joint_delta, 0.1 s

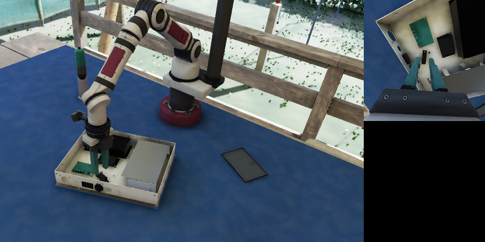R joints -1 47 86 -14 54 -97, 463 10 57, 0 -1 -100, -100 10 0, 25. Camera 969 546 768, -71 -39 -58, -54 84 9

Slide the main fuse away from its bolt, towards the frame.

R500510501511486499500
